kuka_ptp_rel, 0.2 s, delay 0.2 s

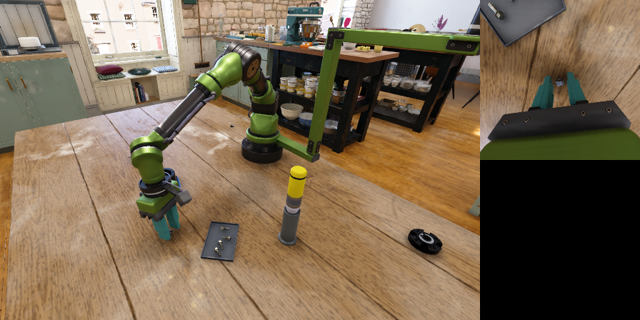R joints -34 51 -26 79 11 69 41, 479 177 23, -4 9 -100, 87 49 1, 30. Camera 601 621 494, -53 -67 -52, -79 61 1

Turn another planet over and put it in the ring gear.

PTP_REL {A1 -4.25, A2 1.29, A3 -2.83, A4 0.83, A5 -2.47, A6 -2.35, A7 4.62}
